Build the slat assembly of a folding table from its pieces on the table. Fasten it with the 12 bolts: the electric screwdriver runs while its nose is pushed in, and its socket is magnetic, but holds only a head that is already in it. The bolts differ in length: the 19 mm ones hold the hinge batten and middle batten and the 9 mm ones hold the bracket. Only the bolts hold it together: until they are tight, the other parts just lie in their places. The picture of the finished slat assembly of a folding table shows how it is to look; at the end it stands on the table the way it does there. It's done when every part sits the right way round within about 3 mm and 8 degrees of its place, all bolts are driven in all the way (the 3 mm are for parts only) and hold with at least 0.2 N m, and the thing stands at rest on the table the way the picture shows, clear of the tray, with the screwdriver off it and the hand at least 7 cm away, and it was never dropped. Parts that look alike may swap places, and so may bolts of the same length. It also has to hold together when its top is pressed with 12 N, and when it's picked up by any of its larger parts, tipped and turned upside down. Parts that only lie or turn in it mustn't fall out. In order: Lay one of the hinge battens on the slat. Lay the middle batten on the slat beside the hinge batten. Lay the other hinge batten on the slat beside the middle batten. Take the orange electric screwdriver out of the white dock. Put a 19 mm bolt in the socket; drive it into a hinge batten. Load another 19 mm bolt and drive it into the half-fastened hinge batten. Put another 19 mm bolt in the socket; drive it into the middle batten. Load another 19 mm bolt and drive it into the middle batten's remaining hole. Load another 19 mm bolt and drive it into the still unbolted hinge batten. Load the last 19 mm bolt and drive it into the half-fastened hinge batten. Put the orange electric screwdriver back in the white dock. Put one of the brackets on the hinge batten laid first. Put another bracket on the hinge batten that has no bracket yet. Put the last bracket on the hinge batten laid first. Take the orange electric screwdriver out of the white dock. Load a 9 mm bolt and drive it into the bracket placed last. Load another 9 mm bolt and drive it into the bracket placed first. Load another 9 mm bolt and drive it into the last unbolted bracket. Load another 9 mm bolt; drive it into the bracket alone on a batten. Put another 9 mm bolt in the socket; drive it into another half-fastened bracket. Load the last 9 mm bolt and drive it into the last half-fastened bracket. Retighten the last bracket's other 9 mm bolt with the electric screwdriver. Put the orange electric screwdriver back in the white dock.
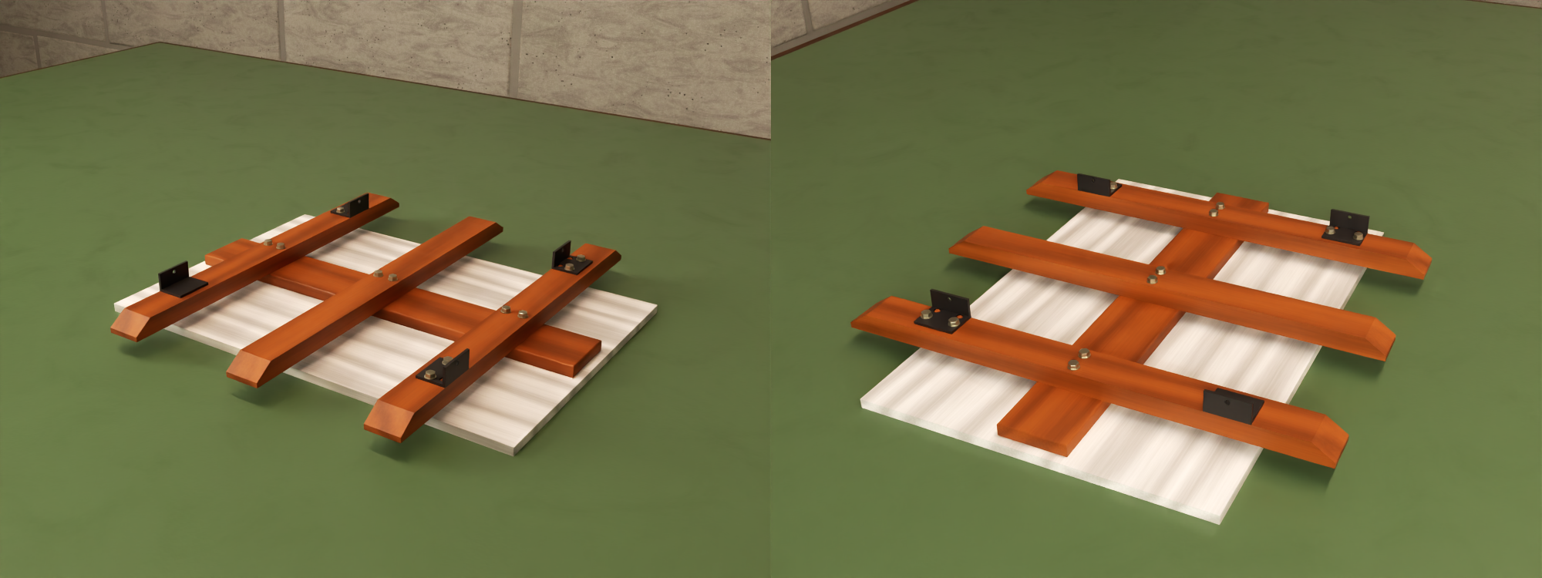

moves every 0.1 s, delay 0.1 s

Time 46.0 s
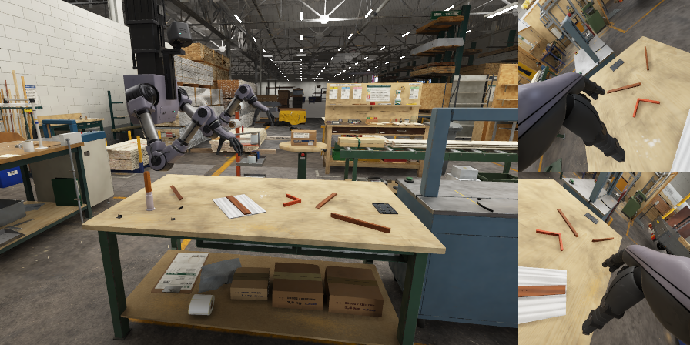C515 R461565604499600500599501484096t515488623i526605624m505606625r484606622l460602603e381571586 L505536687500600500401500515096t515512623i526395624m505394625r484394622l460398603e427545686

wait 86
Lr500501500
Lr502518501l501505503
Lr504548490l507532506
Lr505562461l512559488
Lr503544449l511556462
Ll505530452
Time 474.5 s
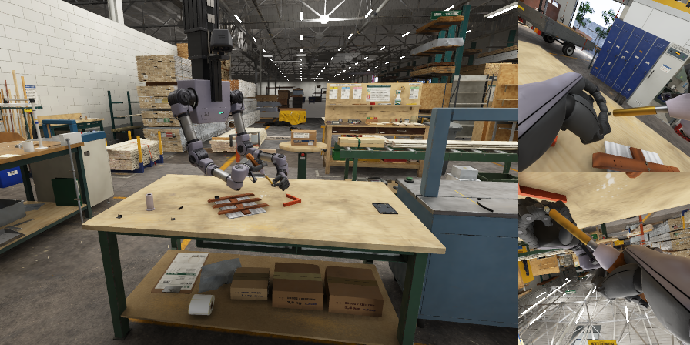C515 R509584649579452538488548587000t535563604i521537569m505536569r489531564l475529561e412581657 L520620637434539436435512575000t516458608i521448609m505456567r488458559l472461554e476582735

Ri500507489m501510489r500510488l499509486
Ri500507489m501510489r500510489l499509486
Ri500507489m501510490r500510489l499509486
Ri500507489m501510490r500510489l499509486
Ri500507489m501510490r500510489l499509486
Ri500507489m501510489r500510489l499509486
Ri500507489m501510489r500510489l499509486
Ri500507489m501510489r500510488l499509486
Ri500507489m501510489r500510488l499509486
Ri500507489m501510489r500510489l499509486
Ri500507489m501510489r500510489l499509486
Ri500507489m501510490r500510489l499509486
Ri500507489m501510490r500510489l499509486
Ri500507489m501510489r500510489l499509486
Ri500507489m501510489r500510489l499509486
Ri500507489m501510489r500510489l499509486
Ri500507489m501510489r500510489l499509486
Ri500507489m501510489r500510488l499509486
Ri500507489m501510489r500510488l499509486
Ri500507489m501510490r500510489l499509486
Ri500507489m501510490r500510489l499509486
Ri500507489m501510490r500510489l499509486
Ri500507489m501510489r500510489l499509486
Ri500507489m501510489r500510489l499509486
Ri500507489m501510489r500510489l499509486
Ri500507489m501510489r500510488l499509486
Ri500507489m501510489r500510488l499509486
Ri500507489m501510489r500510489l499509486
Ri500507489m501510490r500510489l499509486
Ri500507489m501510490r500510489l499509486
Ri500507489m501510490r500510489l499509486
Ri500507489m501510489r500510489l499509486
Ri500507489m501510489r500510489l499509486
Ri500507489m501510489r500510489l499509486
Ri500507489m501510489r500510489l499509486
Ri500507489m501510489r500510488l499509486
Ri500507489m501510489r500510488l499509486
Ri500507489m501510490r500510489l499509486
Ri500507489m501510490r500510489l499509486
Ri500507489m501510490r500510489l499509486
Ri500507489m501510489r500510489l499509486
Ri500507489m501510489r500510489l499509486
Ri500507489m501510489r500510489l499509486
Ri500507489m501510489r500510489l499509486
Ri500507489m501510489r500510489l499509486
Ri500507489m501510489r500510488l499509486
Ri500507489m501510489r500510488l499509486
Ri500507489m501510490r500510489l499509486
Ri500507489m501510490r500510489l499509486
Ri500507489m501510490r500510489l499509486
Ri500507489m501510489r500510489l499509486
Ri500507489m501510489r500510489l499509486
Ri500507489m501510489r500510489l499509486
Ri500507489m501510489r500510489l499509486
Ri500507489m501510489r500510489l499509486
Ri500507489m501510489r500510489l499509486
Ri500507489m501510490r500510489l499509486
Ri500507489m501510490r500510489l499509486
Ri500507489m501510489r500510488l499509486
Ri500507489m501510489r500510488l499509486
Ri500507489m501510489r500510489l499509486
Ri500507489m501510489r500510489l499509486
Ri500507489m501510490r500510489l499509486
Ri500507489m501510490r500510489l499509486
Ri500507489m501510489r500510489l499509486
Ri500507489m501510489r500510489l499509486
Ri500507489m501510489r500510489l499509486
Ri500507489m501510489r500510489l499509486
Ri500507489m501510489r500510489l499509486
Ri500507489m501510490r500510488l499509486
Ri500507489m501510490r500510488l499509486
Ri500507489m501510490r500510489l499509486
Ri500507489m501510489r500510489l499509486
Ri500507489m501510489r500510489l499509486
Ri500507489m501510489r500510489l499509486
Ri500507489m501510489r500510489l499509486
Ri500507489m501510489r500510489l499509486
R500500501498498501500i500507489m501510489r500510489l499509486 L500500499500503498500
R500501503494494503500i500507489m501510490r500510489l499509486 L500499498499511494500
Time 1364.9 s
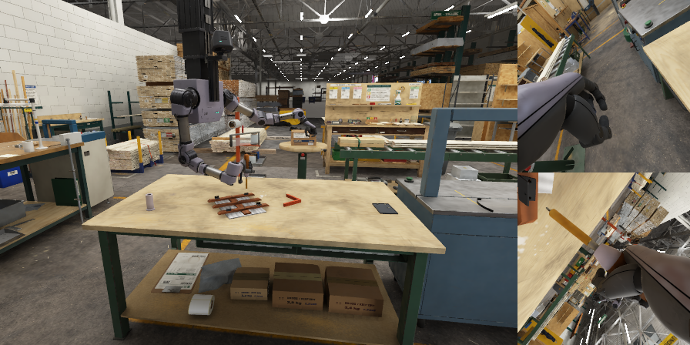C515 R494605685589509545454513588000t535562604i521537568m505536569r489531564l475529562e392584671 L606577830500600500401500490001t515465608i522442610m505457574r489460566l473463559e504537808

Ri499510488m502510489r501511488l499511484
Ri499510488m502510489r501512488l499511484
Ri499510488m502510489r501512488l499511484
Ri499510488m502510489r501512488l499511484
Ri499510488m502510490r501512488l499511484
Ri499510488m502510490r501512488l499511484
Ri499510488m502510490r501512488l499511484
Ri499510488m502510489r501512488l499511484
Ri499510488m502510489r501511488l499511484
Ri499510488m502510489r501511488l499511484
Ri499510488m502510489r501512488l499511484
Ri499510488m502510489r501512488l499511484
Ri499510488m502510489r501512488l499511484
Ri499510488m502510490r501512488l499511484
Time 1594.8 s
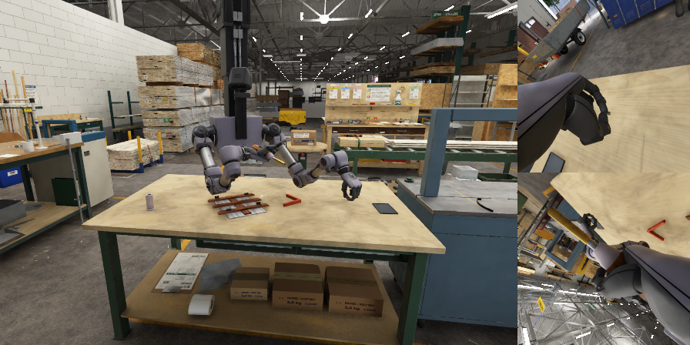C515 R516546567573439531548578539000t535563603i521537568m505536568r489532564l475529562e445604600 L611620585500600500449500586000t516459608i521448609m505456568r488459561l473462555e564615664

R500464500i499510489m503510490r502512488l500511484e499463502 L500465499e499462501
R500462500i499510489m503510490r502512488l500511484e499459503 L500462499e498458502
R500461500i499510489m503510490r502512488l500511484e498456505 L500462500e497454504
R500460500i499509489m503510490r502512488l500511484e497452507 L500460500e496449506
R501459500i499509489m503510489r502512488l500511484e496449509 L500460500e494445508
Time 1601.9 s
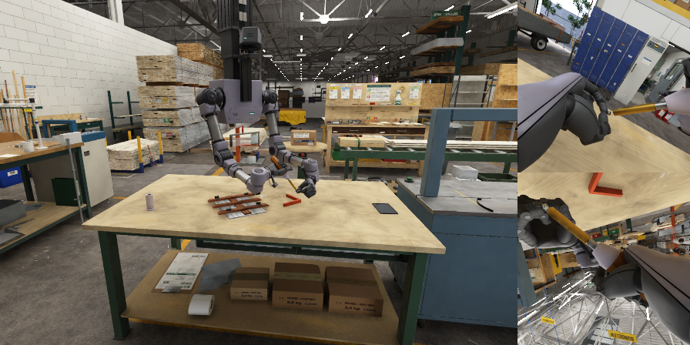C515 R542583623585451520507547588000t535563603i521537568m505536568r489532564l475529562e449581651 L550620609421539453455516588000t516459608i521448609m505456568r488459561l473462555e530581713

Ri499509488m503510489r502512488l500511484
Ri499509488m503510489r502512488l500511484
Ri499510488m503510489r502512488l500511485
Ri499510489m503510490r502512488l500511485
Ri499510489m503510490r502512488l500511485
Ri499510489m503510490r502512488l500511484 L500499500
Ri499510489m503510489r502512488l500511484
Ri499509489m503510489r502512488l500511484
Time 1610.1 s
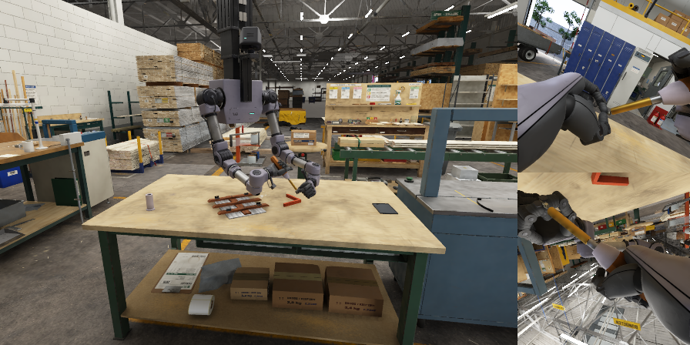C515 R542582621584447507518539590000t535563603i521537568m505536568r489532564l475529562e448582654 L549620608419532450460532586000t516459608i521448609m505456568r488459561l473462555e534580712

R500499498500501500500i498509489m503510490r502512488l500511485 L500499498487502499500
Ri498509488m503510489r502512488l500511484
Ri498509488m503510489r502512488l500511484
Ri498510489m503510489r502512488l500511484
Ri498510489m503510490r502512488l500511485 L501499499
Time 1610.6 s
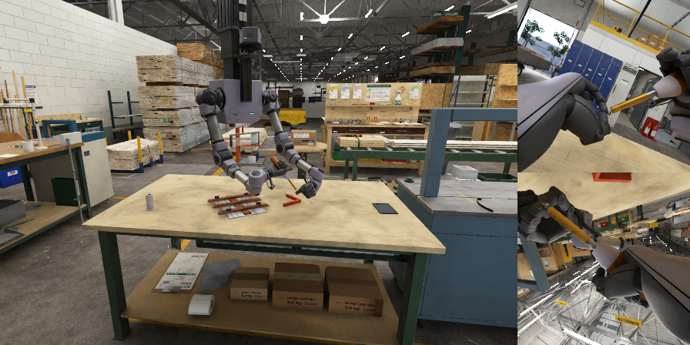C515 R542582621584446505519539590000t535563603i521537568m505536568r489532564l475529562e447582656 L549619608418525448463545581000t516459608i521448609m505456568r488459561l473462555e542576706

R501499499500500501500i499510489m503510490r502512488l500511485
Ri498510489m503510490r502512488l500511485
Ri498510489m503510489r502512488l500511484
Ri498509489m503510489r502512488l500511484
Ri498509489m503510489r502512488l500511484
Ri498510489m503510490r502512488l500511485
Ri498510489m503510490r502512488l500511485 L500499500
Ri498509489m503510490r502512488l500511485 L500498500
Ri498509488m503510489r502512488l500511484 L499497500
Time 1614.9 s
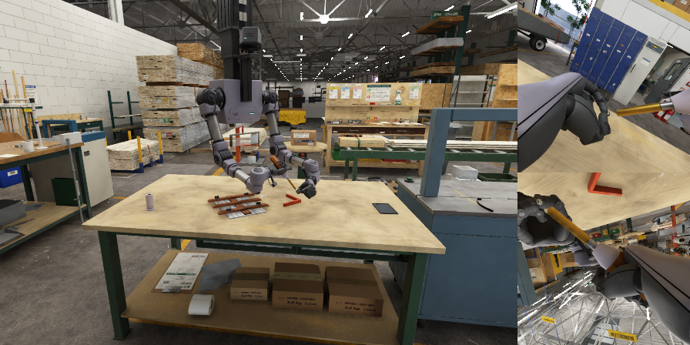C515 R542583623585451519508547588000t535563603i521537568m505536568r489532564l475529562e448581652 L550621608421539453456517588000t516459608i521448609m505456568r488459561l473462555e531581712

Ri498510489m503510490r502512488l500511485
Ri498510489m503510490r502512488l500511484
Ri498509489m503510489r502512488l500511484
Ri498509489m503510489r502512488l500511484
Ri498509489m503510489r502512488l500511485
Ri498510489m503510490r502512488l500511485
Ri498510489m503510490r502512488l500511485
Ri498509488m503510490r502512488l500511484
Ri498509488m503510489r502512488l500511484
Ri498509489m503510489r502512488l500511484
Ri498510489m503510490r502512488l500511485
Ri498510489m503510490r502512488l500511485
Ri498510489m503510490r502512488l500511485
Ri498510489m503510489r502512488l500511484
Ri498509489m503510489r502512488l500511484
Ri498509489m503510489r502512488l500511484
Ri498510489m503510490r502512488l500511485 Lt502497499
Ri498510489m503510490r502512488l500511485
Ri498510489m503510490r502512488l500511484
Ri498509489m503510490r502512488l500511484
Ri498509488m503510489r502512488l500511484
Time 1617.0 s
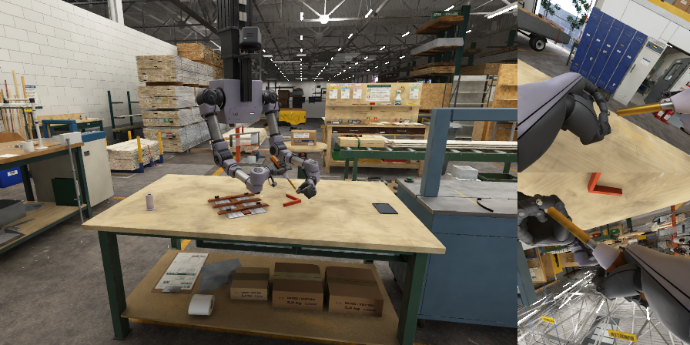C515 R542582623585451519508547588000t535563603i521537568m505536568r489532564l475529562e448581652 L551621608421539453456517588000t516459608i521448609m505456568r488459561l473462555e531581712

Ri498509488m503510489r502512488l500511485
Ri498510489m503510489r502512488l500511485
Ri498510489m503510490r502512488l500511485
Ri498510489m503510490r502512488l500511484
Ri498510489m503510490r502512488l500511484 Lt501497499
Ri498510489m503510490r502512488l500511484
Ri498510489m503510490r502512488l500511485
Ri498509489m503510489r502512488l500511485
Ri498509489m503510489r502512488l500511484
Ri498509489m503510489r502512488l500511484
Ri498510489m503510490r502512488l500511484
Ri498510489m503510490r502512488l500511485
Ri498509489m503510490r502512488l500511485
Ri498509488m503510489r502512488l500511484
Ri498509488m503510489r502512488l500511484
Ri498510489m503510489r502512488l500511484 L499500500499500501500
Ri498510489m503510490r502512488l500511485 L497499501493501504500
Ri498510489m503510490r502512488l500511485 L496497502487501506500
Ri498510489m503510490r502512488l500511485 L497496502484501508500
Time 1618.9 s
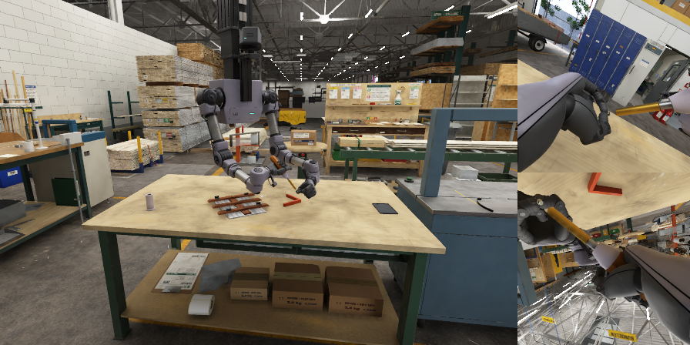C515 R542582623585451519508547588000t535563603i521537568m505536568r489532564l475529562e448581652 L550620608420535452456519588000t516459608i521448609m505456568r488459561l473462555e532581712

Ri498510489m503510490r502512488l500511484 L498495501485501508500
Ri498509489m503510490r502512488l500511484 L499497500490500505500
Ri498509489m503510489r502512488l500511484
Ri498509489m503510489r502512488l500511485 L500500500
Ri498510489m503510489r502512488l500511485
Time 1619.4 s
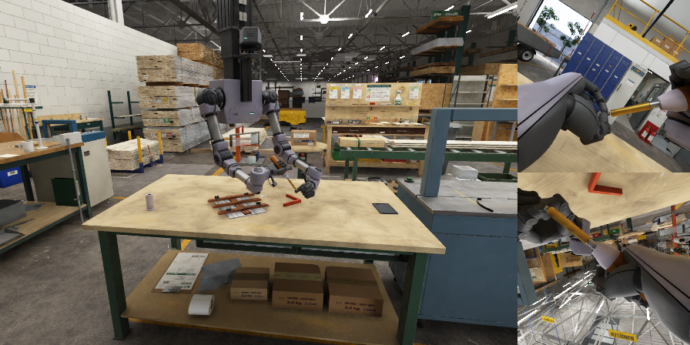C515 R542582623585451519508547588000t535563603i521537568m505536568r489532564l475529562e448581652 L549618608417518447454532583000t516459608i521448609m505456568r488459561l473462555e538579710

Ri498510489m503510490r502512488l500511485
Ri498509489m503510490r502512488l500511484
Ri498509488m503510490r502512488l500511484
Ri498509488m503510489r502512488l500511484
Ri498510489m503510489r502512488l500511485
Ri498510489m503510490r502512488l500511485
Ri498510489m503510490r502512488l500511485
Ri498510489m503510490r502512488l500511484 L499499501
Ri498510489m503510489r502512488l500511484 L498497502500501500500
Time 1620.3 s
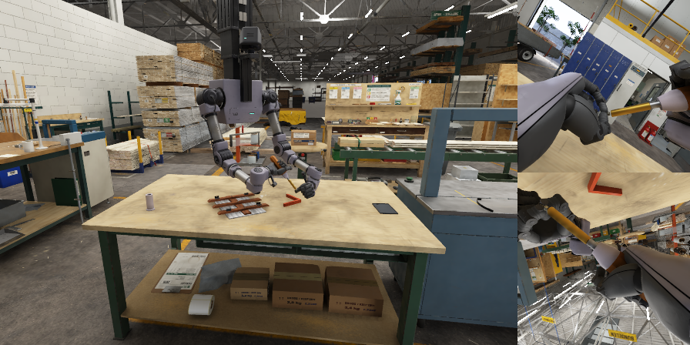C515 R542582623585451519508547588000t535563603i521537568m505536568r489532564l475529562e448581652 L549618608417518447454532583000t516459608i521448609m505456568r488459561l473462555e538579710

Ri498509489m503510489r502512488l500511484 L498497502
Ri498509489m503510490r502512488l500511485
Ri498509489m503510490r502512488l500511485
Ri498510488m503510490r502512488l500511485 L500498499
Ri498510488m503510489r502512488l500511484 L499498500503498504500
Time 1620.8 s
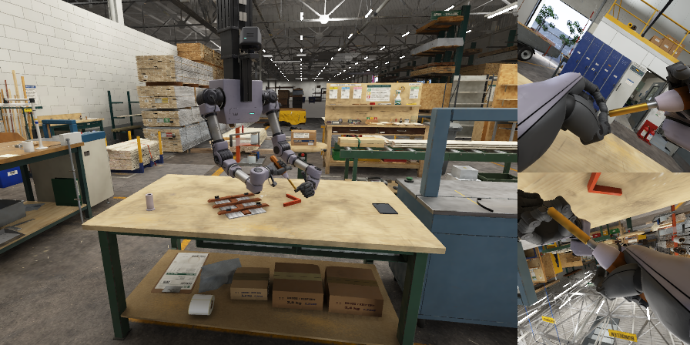C515 R542582623585451519507547588000t535563603i521537568m505536568r489532564l475529562e448581652 L548617609416518448455532583000t516459608i521448609m505456568r488459561l473462555e537579711

Ri498509489m503510489r502512488l500511484 L498499501508496508500
Ri498510489m503510489r502512488l500511485 L497501503512495511500
Ri498510489m503510490r502512488l500511485 L497501503514494511500
Ri498509488m503510490r502512488l500511485 L499500501510495508500
Ri498509489m503510490r502512488l500511484 L500500501
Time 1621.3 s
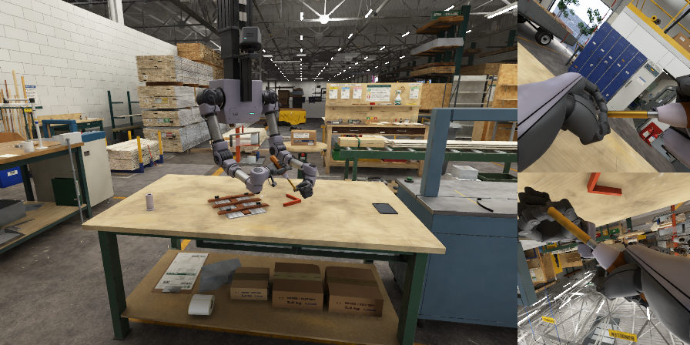C515 R542583623585451519507547588000t535563603i521537568m505536568r489532564l475529562e448581652 L547617610418514444445511583000t516459608i521448609m505456568r488459561l473462555e531582716

Ri498509488m503510489r502512488l500511484 L501501500
Ri498509489m503510489r502512488l500511484 L502503499
Ri498509489m503510489r502512488l500511485 L502504499
Ri498510489m503510490r502512488l500511485 L503503499
Ri498510489m503510490r502512488l500511485 L503503499
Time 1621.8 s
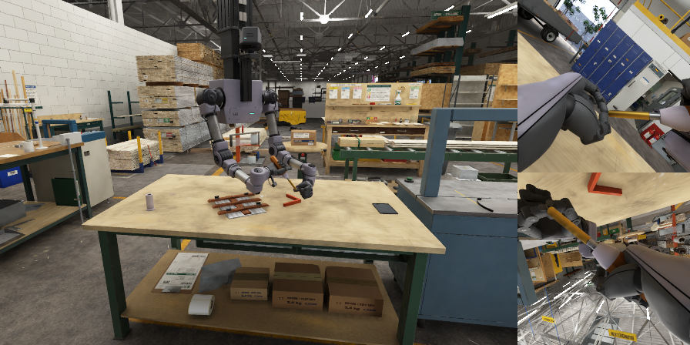C515 R542583623585451519508547588000t535563603i521537568m505536568r489532564l475529562e448581652 L548618609418514444444508583000t517459608i521448609m505456568r488459561l473462555e530582717

Ri498509489m503510490r502512488l500511484 L503503499
Ri498509489m503510489r502512488l500511484 L501502499t501496498i500505497
R500499500499500501500i498509488m503510489r502512488l500511484 Lt500496498i500504499m500500499r500500499l500499499
Ri498509488m503510489r502512488l500511485 Lt500495497i500504498
R501500500i498510489m503510490r502512488l500511485 Lt500495497i500505497m500500498r500499498l500499498
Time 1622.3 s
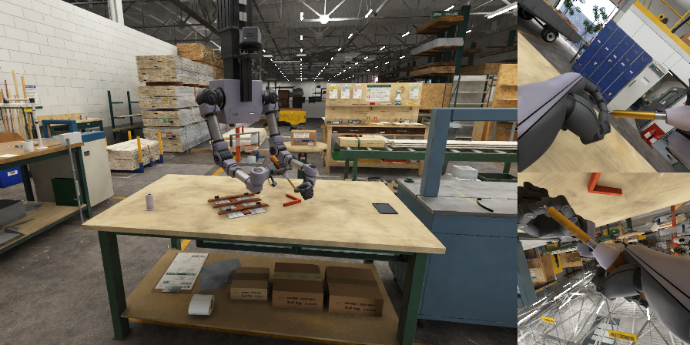C515 R542582623585451519507547588000t535563603i521537568m505536568r489532564l475529562e448581652 L548619609418514444444508583000t516458608i521449608m505456568r488459560l473461555e531582716

Ri498510489m503510490r502512488l500511485 Lt500494497i499506497
Ri498510489m503510490r502512488l500511484 Lt501493497m500500498r500499498l500500498
Ri498510489m503510490r502512488l500511484 Lt501493496i500507496m500500498
R500499500i498510489m503510490r502512488l500511484 L500500500t501492496i499508495r500500498l500499499
Ri498510489m503510490r502512488l500511485 Lt501491496m500499498r500500498l500499499
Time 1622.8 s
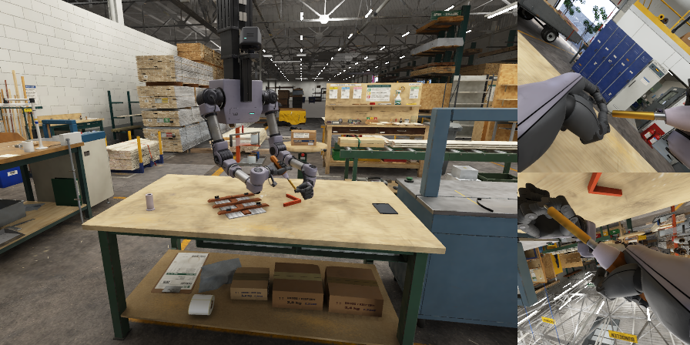C515 R542583623585452519507548588000t535563603i521537568m505536568r489532564l475529562e448581652 L548619609418514444444508583000t516457607i521450609m505456565r488458558l473461552e531582716

Ri498510489m503510490r502512488l500511485 Ll500499499
Ri498510489m503510489r502512488l500511485 Lr500499499
Ri498510489m503510489r502512488l500511484 Li499509494m500500499l500500499
Ri498510489m503510490r502512488l500511484 Lt502491495
Ri498510489m503510490r502512488l500511484
Ri498510489m503510490r502512488l500511485
Ri498510489m503510490r502512488l500511485
Ri498509489m503510490r502512488l500511484
Ri498509489m503510489r502512488l500511484
Ri498510489m503510489r502512488l500511484
Ri498510489m503510490r502512488l500511485
Ri498510489m503510490r502512488l500511485
Ri498509489m503510490r502512488l500511484
Ri498509489m503510490r502512488l500511484
Ri498510489m503510490r502512488l500511484
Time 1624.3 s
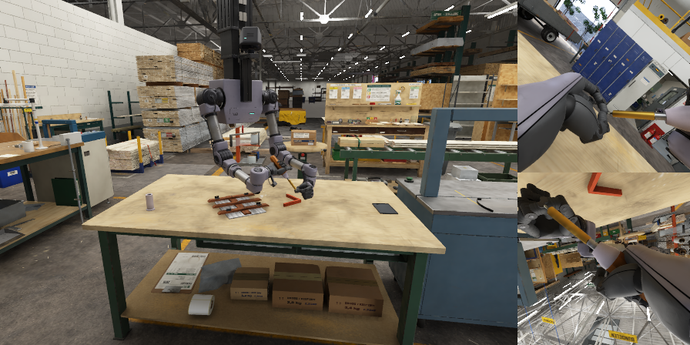C515 R542583623585452519507548588000t535563603i521537568m505536568r489532564l475529562e448581652 L548619609418514444444508583000t515457608i521450609m505455563r488457556l472460551e531582716

Ri498510489m503510490r502512488l500511485
Ri498510489m503510489r502512488l500511485
Ri498509489m503510489r502512488l500511484
Ri498509489m503510489r502512488l500511484
Ri498510489m503510490r502512488l500511484
Ri498510489m503510490r502512488l500511485
Ri498510489m503510490r502512488l500511485
Ri498509489m503510490r502512488l500511484
Ri498509489m503510490r502512488l500511484
Ri498510489m503510490r502512488l500511484
Ri498510489m503510490r502512488l500511485
Ri498510489m503510490r502512488l500511485
Ri498509489m503510490r502512488l500511484
Ri498509489m503510489r502512488l500511484
Ri498509489m503510489r502512488l500511484
Ri498510489m503510489r502512488l500511485
Ri498510489m503510490r502512488l500511485
Ri498510489m503510490r502512488l500511485
Ri498509489m503510490r502512488l500511484
Ri498509489m503510490r502512488l500511484
Ri498510489m503510490r502512488l500511484
Ri498510489m503510490r502512488l500511485 Lt502493496i500507495m500500501l500500501
Ri498510489m503510490r502512488l500511485 Lt501499498i500501498m500501505r500502504l500501504
Ri498509489m503510490r502512488l500511484 Lt500506500i500494500m500501509r500501505l501502507
Ri498509489m503510489r502512488l500511484 Lt500509501i501491501m500499507r500503507l500501506
Ri498509488m503510489r502512488l500511484 Lm500500506r500502507l500501504
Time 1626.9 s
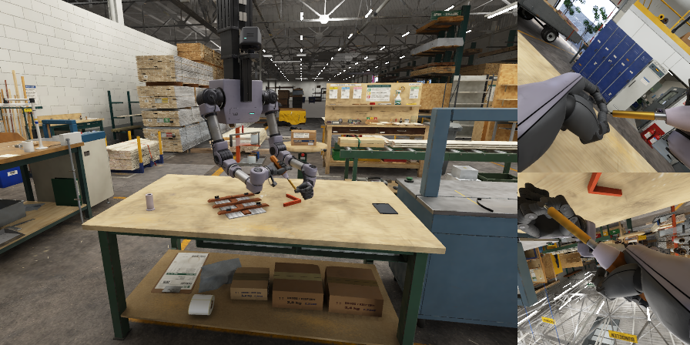C515 R542583623585451519507548588000t535563603i521537568m505536568r489532564l475529562e448581652 L548619609418514444444508583000t515458607i521449608m505456568r488458559l473461555e531582716

Ri498510488m503510489r502512488l500511485 Lm500501504r500501505l500501503
Ri498510489m503510490r502512488l500511485 Li500499500
Ri498510489m503510490r502512488l500511485
R496495502i498510489m503510490r502512488l500511484 L506501503501500500500
R489487505i498509489m503510490r502512488l500511484 L517503510503500500500
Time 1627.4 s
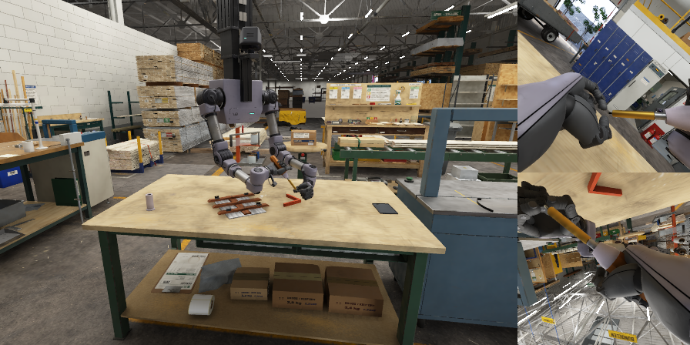C515 R542582623585451519507548588000t535563603i521537568m505536568r489532564l475529562e448581652 L548619609418514444444508583002t515466609i522441610m505457574r489460566l473463560e531582716

R478486505502501503500i498509489m503510490r502512488l500511484 L528504520506500500500
R468493501505502507500i498510489m503510490r502512488l500511485 L535502531511499500500
R459502496507504510500i498510489m503510489r502512488l500511485 L537501537515498500500
R454508492508505511500i498510489m503510489r502512488l500511484 L536501540516498501500
R452511489509506512500i498509489m503510489r502512488l500511484 L537500539516498501500
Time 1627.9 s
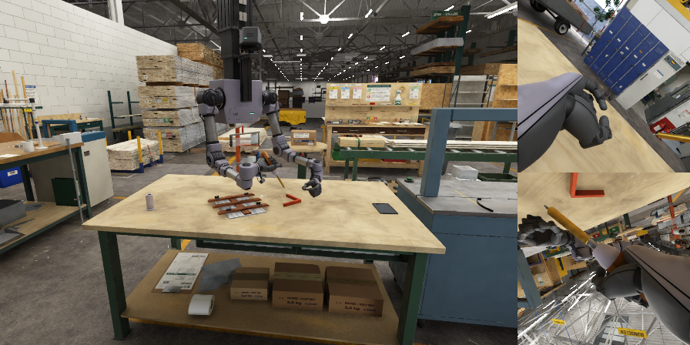C515 R527580623591459513506542590000t535563603i521537568m505536568r489532564l475529562e436584657 L564621623419523446443494582002t515466609i522441610m505457574r489460566l473463560e537582725

R452513489509506512500i498509489m503510490r502512488l500511484 L538498538515497500500
R452514488509506512500i498509489m503510490r502512488l500511485 L539497538515496499500
R454514487509506512500i498510489m503510490r502512488l500511485 L537499539515496499500
R456513486509506512500i498509488m503510490r502512488l500511485 L536499540515496500500
R455513486509506513500i498509488m503510489r502512488l500511484 L537499540515495499500
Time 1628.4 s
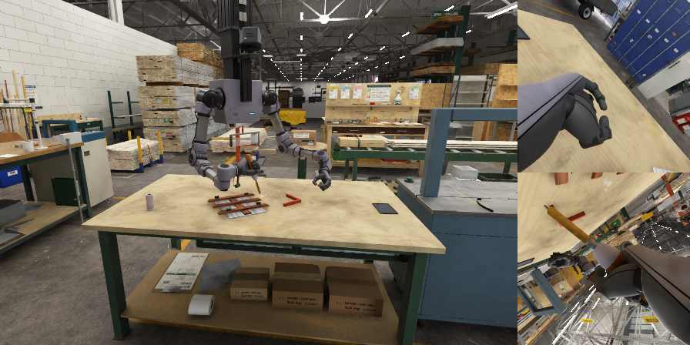C515 R503587616598479498508529595000t535563603i521537568m505536568r489532564l475529562e411583657 L583621644423538449438472573002t515466609i522441610m505457574r489460566l473463560e547579741

R455513488509506512500i498509489m503510489r502512488l500511484 L535498539514494499500
R453512488509506512500i498510489m503510489r502512488l500511484 L534497539514494499500
R453514488509506512500i498510489m503510490r502512488l500511485 L535497539514493498500
R455516488509506512500i498510489m503510490r502512488l500511485 L536499539514493498500
R467520491506505510500i498510489m503510490r502512488l500511485 L535499537513493498500
